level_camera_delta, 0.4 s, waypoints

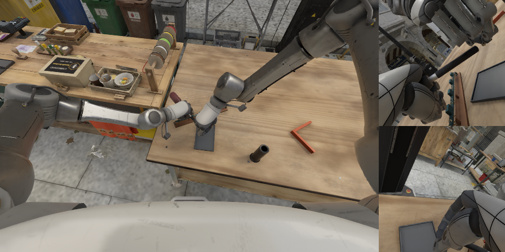R 70 596 335, 0 100 0, -78 1 -63, 0, tips 19 45 123, 20 56 124, 7 49 68, -11 47 60. L 0 626 452, 29 87 40, -78 46 -42, 0, tips 23 -67 114, 22 -45 68, 6 -43 69, -11 -40 63. Base. Head 0 58. Camera 682, 0 85 53, 100 0 0

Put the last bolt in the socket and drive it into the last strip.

R495497506498520505500t501507496i501495498m500500500r500500500 L500499500500500500500t501496497i499499496m500492495r499492495 B500500500
